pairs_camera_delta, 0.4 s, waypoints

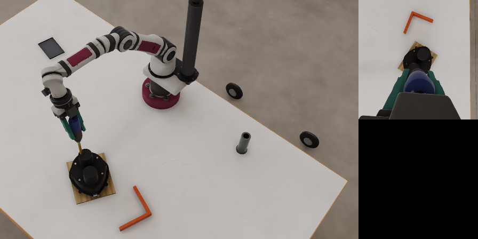R -349 42 1575, 16 71 69, -68 58 -44, 36. Camera 1655, 6 -56 -83

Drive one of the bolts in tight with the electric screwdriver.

position x=-32 y=+31 z=+38 rotation rx=-0.9 ry=+5.3 rz=+8.7 grip=-36
